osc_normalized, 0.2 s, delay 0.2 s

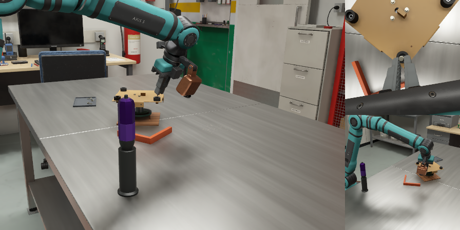R 751 229 133, -14 41 -90, 95 32 0, 8. Base. Camera 198 -794 398, 49 82 -29, 86 -51 2

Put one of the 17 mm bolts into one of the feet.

[-0.003, 0.000, -0.007, 0.000, 0.000, 0.000, 1.00, 0.000, 0.000, 0.000]
